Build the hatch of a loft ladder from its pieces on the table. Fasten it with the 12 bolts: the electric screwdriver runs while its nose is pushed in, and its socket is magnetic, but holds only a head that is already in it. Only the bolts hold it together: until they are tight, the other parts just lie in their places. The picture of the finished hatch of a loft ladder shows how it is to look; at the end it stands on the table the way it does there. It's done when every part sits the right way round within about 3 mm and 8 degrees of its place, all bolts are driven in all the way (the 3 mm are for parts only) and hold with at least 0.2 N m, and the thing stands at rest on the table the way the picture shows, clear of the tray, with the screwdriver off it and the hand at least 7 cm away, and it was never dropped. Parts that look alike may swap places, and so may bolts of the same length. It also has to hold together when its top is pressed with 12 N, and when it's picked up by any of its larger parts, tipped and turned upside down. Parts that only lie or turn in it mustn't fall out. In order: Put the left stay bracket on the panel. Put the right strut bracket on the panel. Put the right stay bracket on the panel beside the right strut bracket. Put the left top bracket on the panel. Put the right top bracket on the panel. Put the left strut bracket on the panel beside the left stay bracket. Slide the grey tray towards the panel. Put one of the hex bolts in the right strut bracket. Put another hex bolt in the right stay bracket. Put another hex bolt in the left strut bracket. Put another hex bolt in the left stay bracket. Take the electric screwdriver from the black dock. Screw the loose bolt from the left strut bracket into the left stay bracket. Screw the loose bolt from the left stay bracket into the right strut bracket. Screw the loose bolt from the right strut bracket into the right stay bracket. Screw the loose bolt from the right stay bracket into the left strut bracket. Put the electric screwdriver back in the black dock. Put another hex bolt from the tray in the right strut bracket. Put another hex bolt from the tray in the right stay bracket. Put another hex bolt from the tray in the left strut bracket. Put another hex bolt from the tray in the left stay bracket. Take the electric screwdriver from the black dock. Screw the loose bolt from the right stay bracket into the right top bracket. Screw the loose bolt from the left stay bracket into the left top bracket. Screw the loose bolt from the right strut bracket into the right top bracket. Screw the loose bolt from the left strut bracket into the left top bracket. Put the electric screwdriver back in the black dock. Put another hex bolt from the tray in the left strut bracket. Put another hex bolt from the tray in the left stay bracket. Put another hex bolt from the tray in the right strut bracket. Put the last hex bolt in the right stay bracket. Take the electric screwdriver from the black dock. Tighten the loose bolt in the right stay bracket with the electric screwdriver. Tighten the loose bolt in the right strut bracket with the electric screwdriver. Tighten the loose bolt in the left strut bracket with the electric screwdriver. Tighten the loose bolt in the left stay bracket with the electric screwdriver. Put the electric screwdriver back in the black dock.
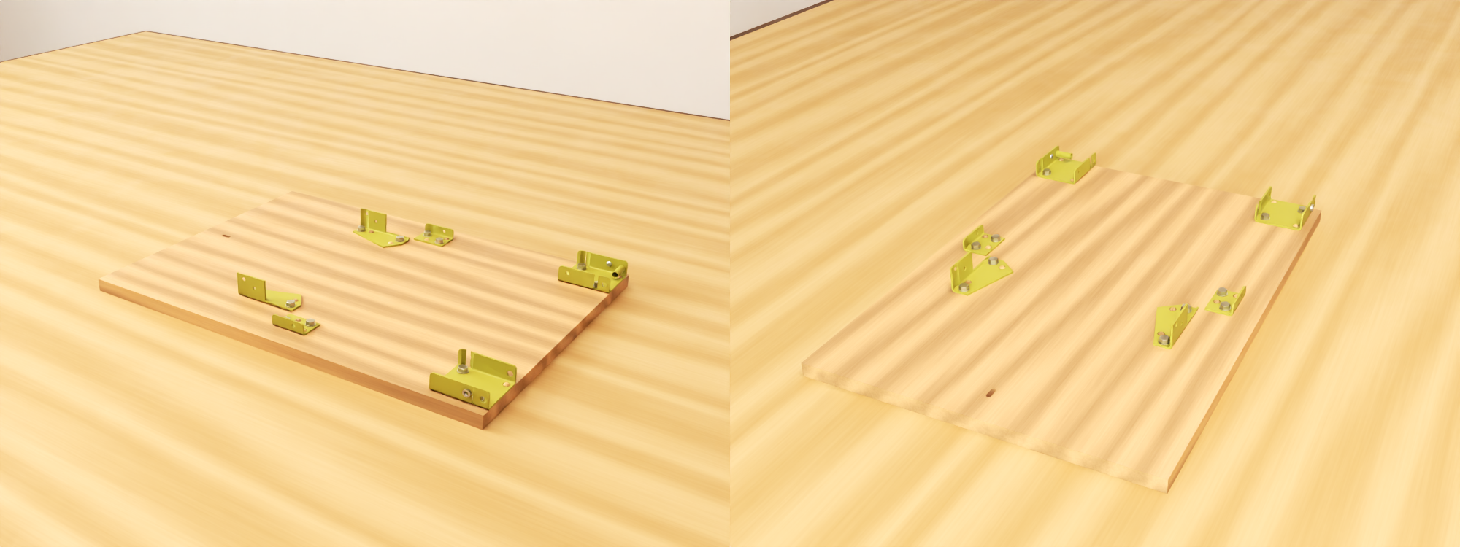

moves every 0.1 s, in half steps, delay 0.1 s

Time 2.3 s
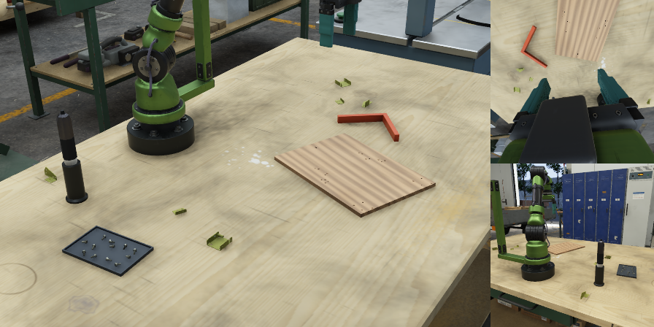C529 R548615603500600500440500420094e471560616

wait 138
R500500500500500500460
R503508508500502500460
R508520521500504500460
R516538542500508500460
R525552559500510500466
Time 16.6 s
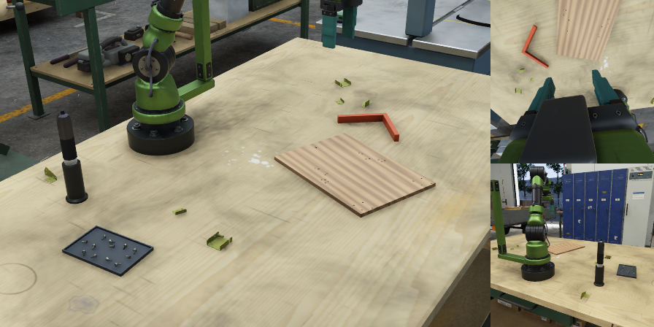C529 R549618606500600500438500421067e472560616

R528562570500512500500
R528566576500514500500
R527568577500514500500
R522568576501514499500
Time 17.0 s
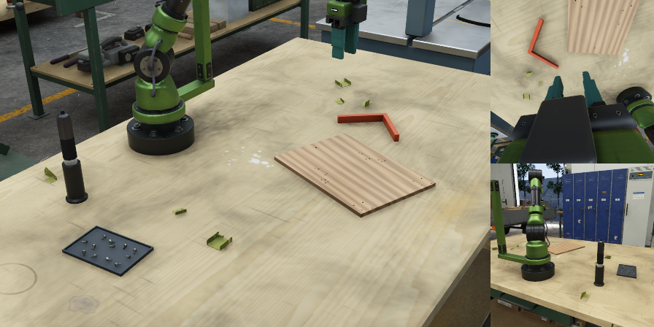C529 R555632621499600500431499428040e477563620

R519566576501514499500
R517564576500514500500
R517564576500512500500
R517564576501512499500
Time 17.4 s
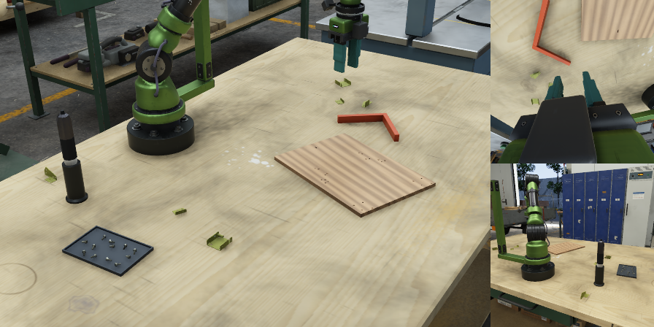C529 R559647638499600500424499436040e485567625

R518562577501514499500
R517562579501514499500
R514564579500514500500
R512562577500512500500
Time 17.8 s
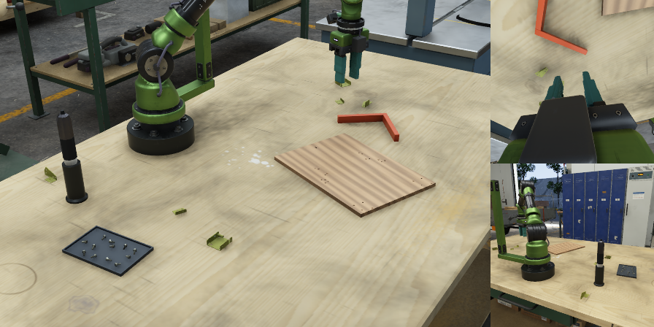C529 R563661655499600500417499444040e493575633

R509554569501510499500
R506544558500510497500e522532521
R504528537
R502512516
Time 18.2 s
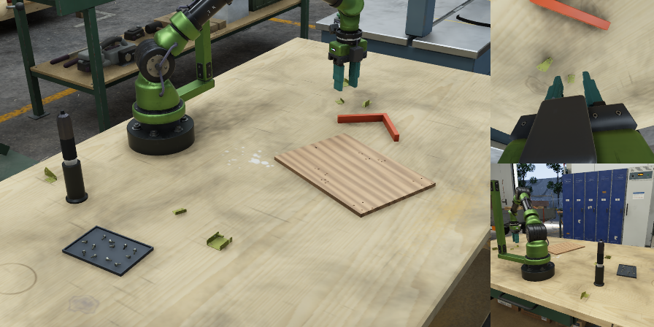C529 R564672669499600500413499451040e499583640

R502502504
hold
hold
hold
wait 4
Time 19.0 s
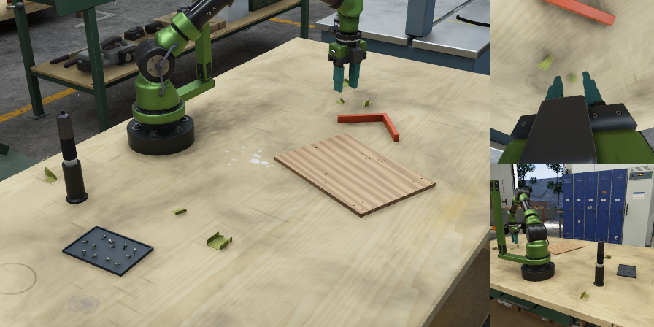C529 R565673670500600500413500451040e500584641

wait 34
R500504503501506501503
R499514513501520501500
R498522523500532500500e510516507
R499522524500532500500
R499516518500528500503e507514504
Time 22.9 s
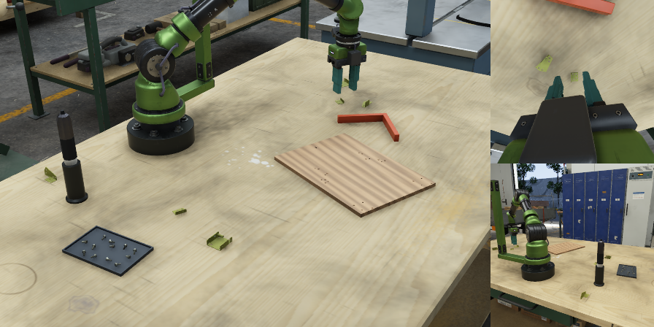C529 R565676673499600500407500463040e501586642

R498508511500516500495
R500502503
hold
R500500500500500500505
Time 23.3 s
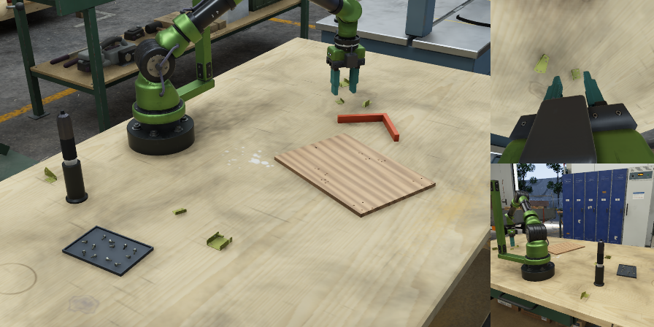C529 R564678675499600500403499475043e502588643

R500500500
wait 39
R500502500500500500474
R500510500
R499518501
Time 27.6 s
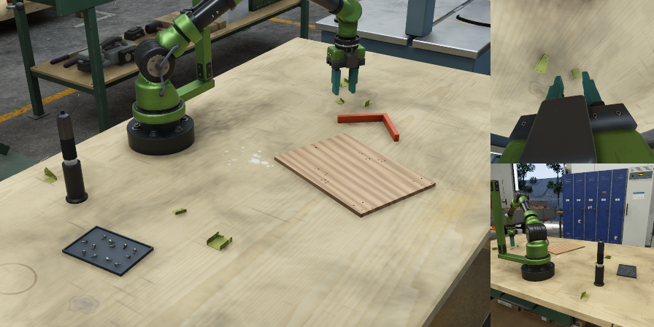C529 R564678675499600500403499475038e502588643

R500526503
R501528501
R501522499
R501516499
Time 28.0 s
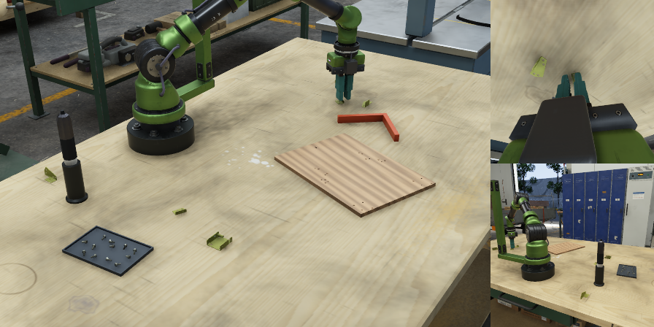C529 R564683676499600500403499475012e503591643

R500510500
R500506500
hold
hold
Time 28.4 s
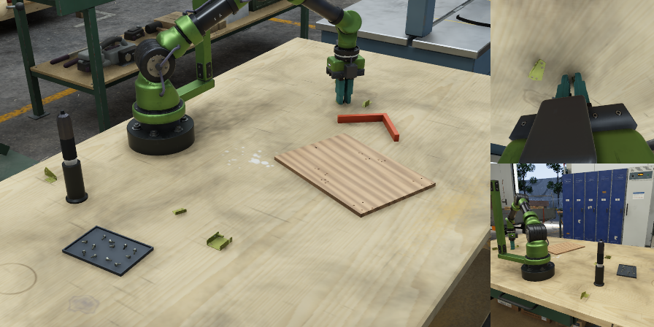C529 R565685676499600500403499475013e504592643

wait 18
R500500500
R500496500
hold
hold
R500498500500500500488
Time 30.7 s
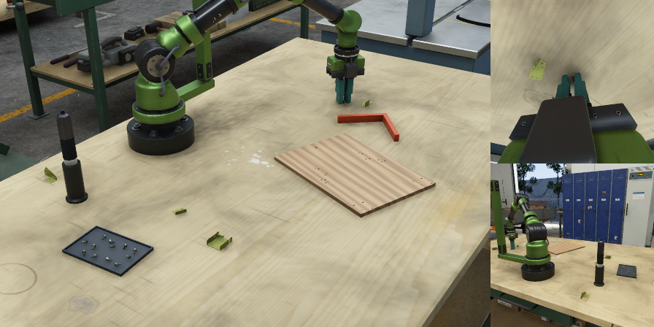C529 R565685676499600500403499475012e504591643

hold
hold
hold
hold
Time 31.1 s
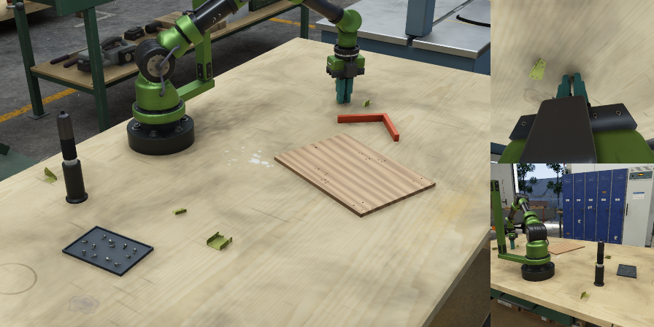C529 R565685676499600500403499475003e504591643

hold
hold
R500502500
hold
hold
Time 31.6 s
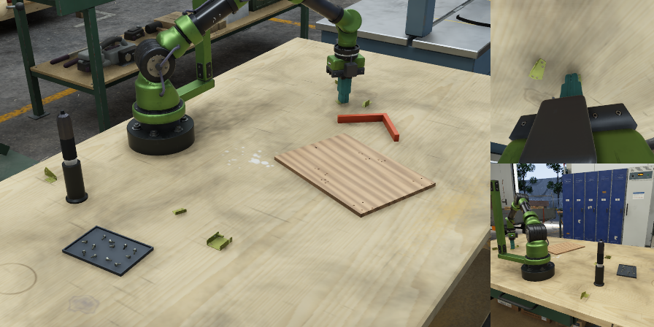C529 R565685676499600500403499475000e504591643

hold
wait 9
R500500500
R500496500
R501488499
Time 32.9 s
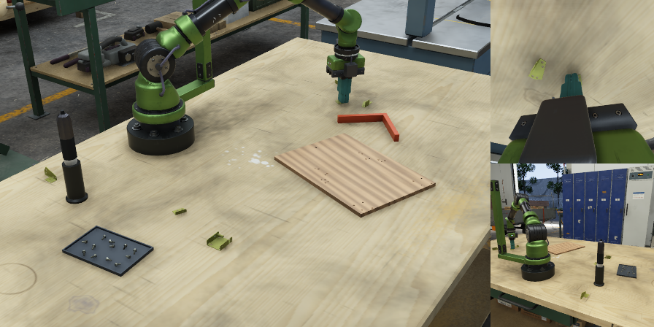C529 R565685676499600500403499475000e504591643

R503478494
R507464484500498500500
R510454469500496500500
R518452448500494500500
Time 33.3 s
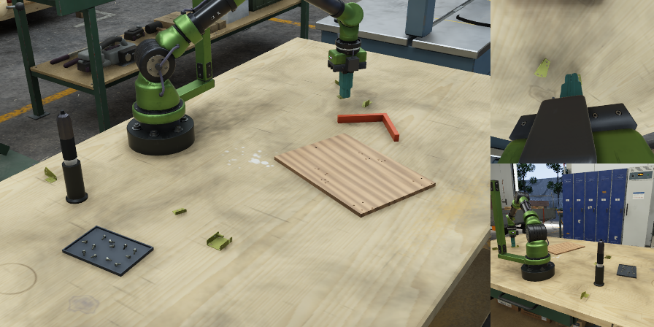C529 R565678673499600500403499474000e503589642

R522458430500492500500
R526472414500492500500
R522486406500492500500
R524496402500490500500
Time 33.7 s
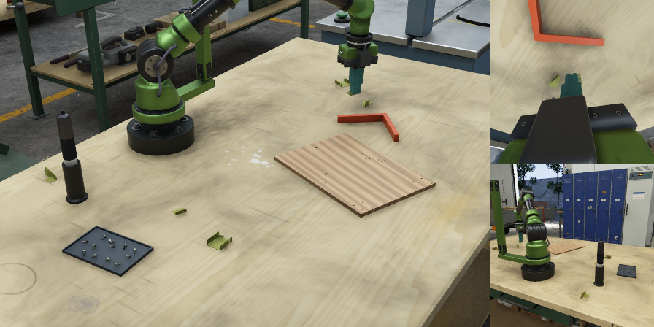C529 R570671657499600501405500469000e502585634

R525500400500490500500
R526500399500492500500
R524498399500492500500
R521498402499490499500
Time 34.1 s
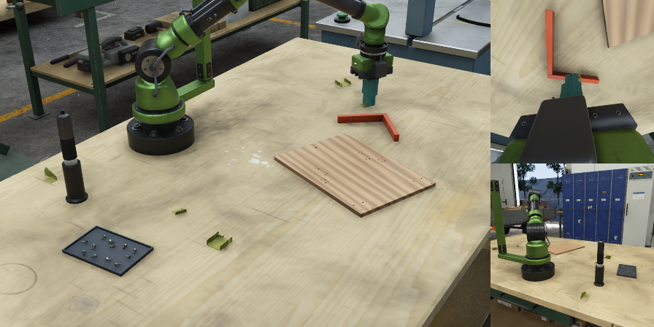C529 R576670635499600501407500462000e504586624

R517500403499490499500
R512500402500490500500
R511500401500490500500
R508500401500492500500
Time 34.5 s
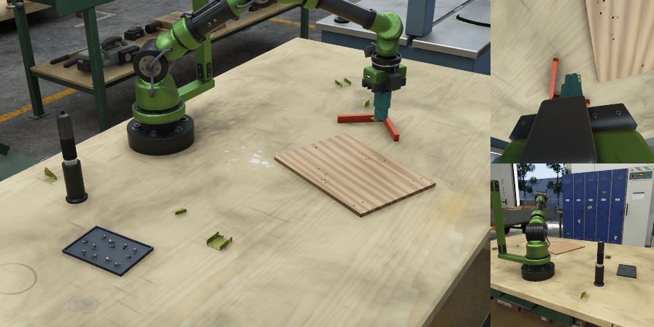C529 R579670613500600501411500455000e505588614

R502504401499492501500
R504510399499490499500
R505518404499492499500
R503522418500494500500
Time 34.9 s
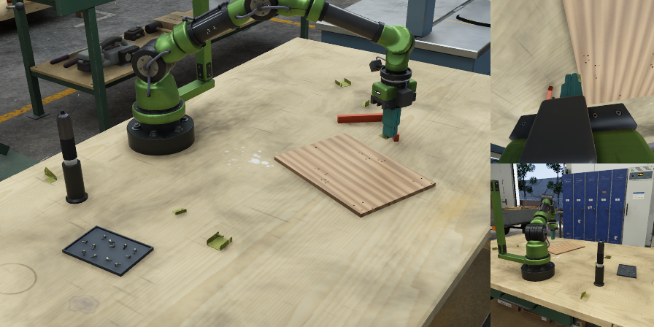C529 R580672591500600501414500449000e506592605

R502522436500494500500
R502516460
R502508483
hold
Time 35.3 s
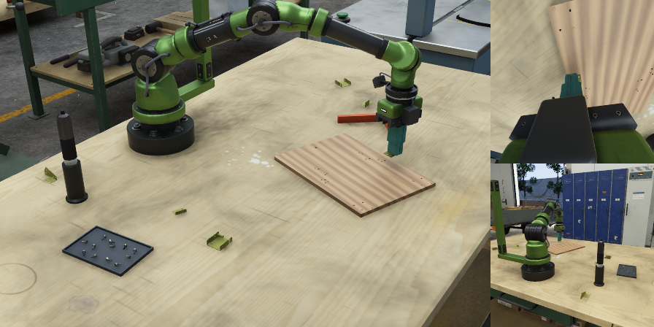C529 R580676579500600501416500446000e507599598

R500500500
hold
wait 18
R499500501500498500500
R499502504
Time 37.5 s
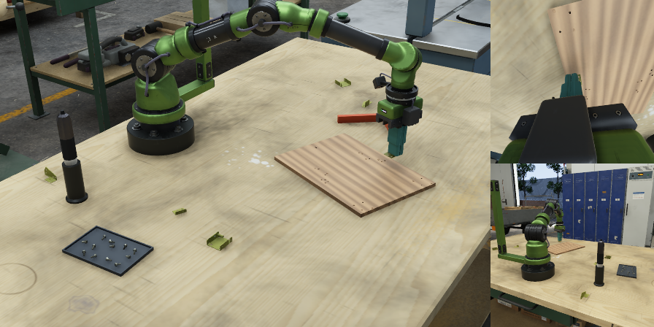C529 R581676579500600501416500446000e508599598

R496504510499500499500
R491510519496500499500
R487514523496500499500e489476506
R485516522496500499500
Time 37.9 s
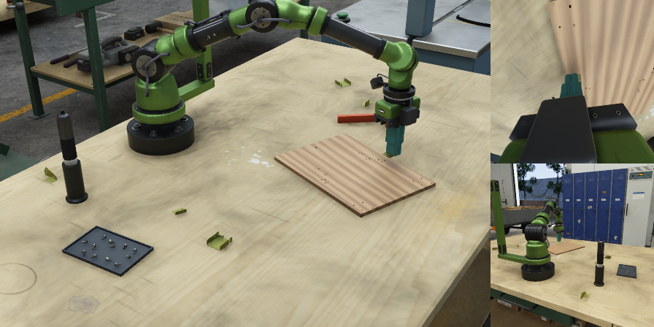C529 R580677581501600499416500446000e507596599

R491512516496500499500
R495512511
R496510504
R497508503
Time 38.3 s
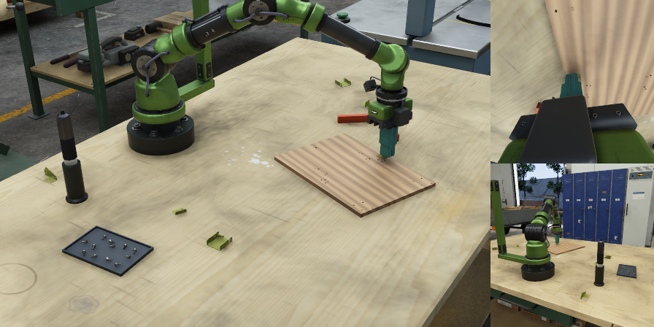C529 R577680585501600496416499446000e505593600

R499506501
hold
R500500500
hold
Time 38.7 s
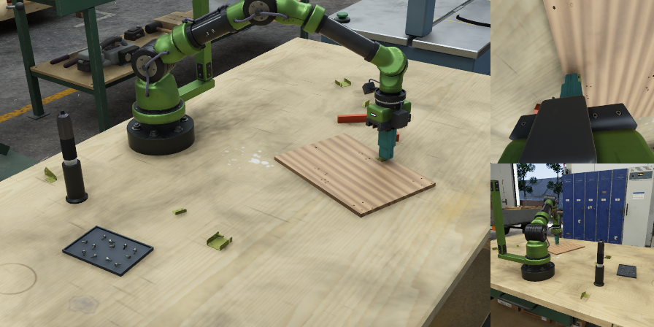C529 R577681585501600496416499446000e505594600

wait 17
R500502500
R500504500
R500506500
hold
R501504499
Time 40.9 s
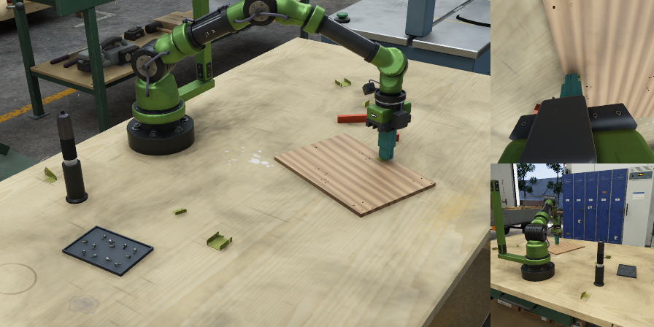C529 R577682585501600496416499446000e506594600

R501504499
R503504500
R501504501
R500504500
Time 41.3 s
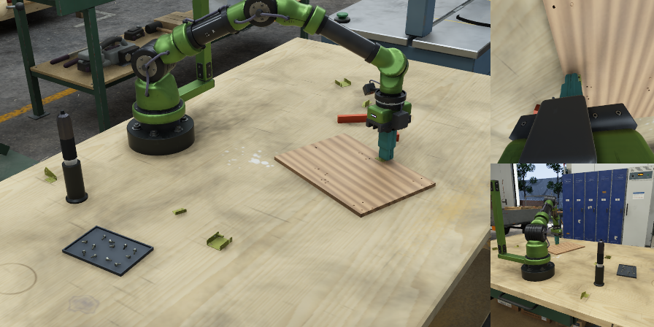C529 R577682585501600497416499446000e506594600

R499504501
hold
R499502499
hold
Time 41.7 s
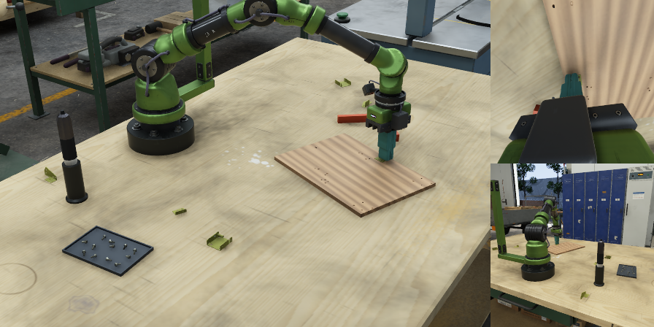C529 R577682586501600496416499446000e506594600

R500502497
hold
R501502499499500499500
hold
hold
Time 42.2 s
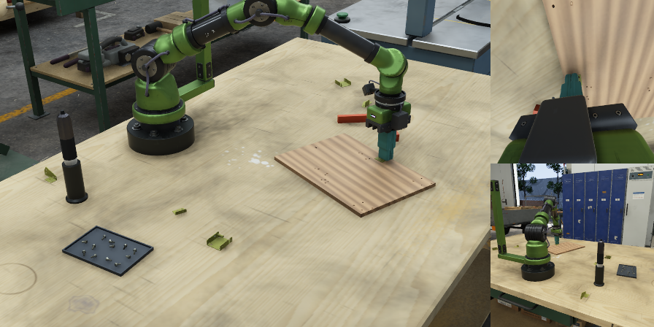C529 R577682585501600497416499446000e506594600

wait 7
R501502499500500500514
R501502499500500500511
hold
hold
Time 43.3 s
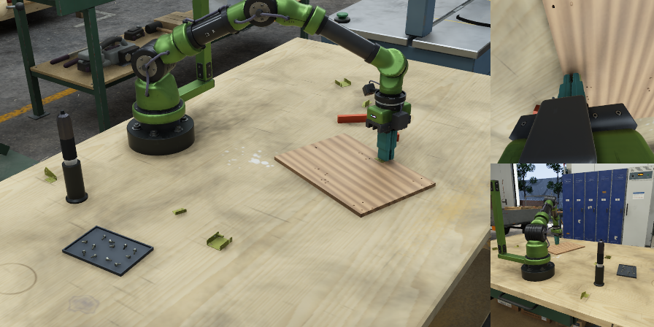C529 R577682585501600496416499446013e506594600

hold
R501496501
R500492500
R500486500
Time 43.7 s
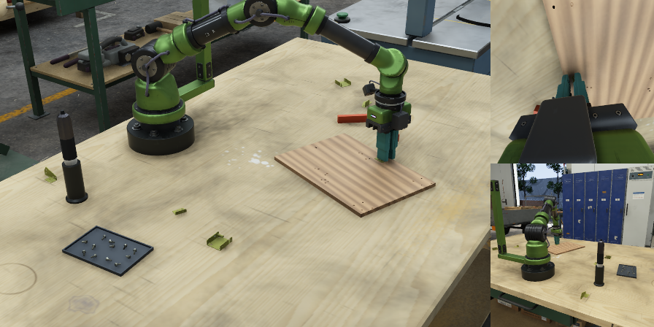C529 R577682585501600496416499446011e506594600

R500480500500500500525
R500474500
R499476499
R499486499
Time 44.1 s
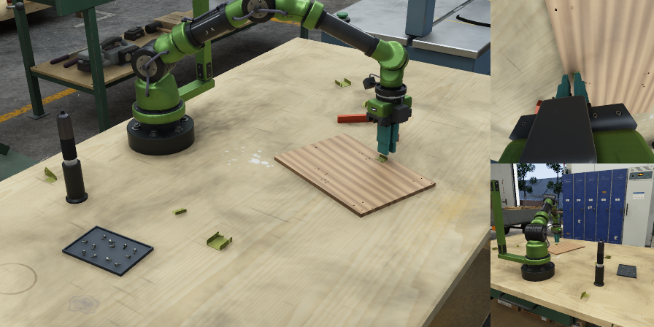C529 R577677585502600496416499446016e505592601

R500494500
hold
hold
hold
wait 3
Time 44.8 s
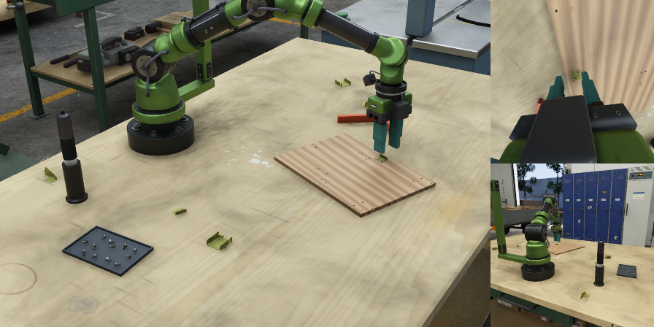C529 R577676585501600496416499446036e504591601

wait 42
R500498500500498500505
R502496510500492500500
R504492523500484500500
R509486546500470500500
R511482570500454500497
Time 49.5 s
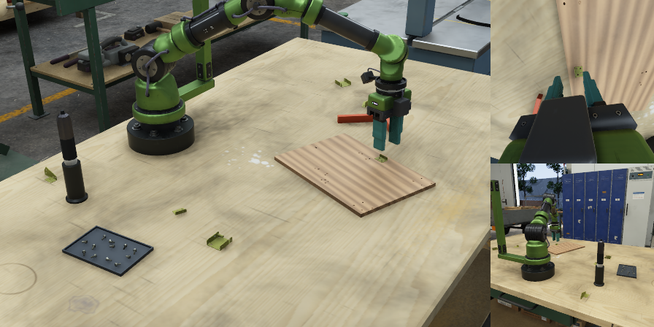C529 R578675589502600496421499438041e504591602

R513486586501442501500
R511492593501438501500
R512496596501438501500
R510498594501438501500
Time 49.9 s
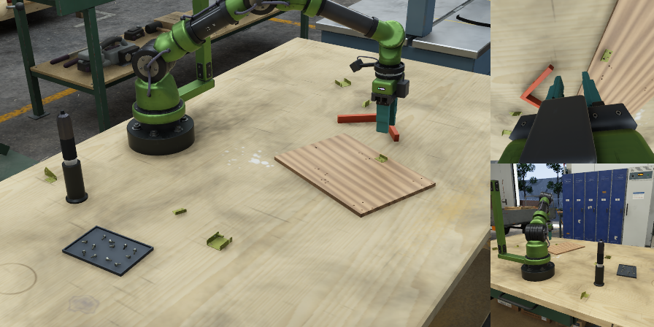C529 R580672608503600498455499411038e505589607

R510498594501436501500
R507498597501436501500
R506500599500438503500
R503500599499438501500
